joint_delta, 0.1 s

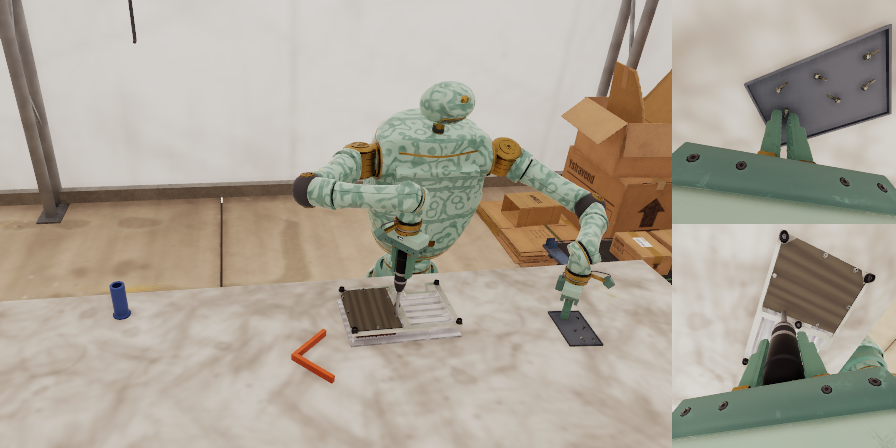R joints 109 43 -83 101 -128 124 71, 527 -207 196, 0 0 -100, -82 -57 0, 34. L joints 75 51 -68 94 -143 110 55, 542 301 16, 0 0 -100, 77 -64 0, 8. Torso joints 212. Base. Camera 1696 -625 1013, -86 17 -49, 17 98 4

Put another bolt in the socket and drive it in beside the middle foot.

R496500499500500498501466 L500499500498500500499492
